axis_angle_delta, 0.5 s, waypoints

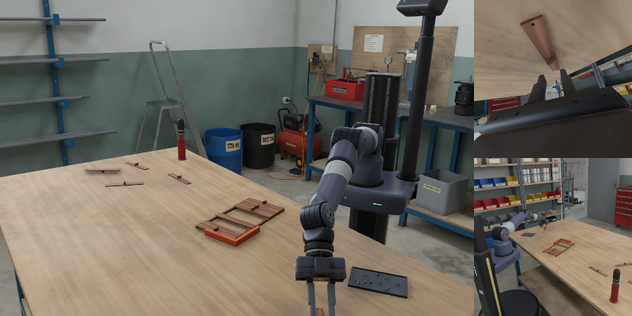R 881 112 50, 64 32 -70, -44 90 0, 31. Base. Camera 1669 334 660, -83 -47 -30, -49 87 0

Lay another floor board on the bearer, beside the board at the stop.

position: 0.0 0.4 -2.1
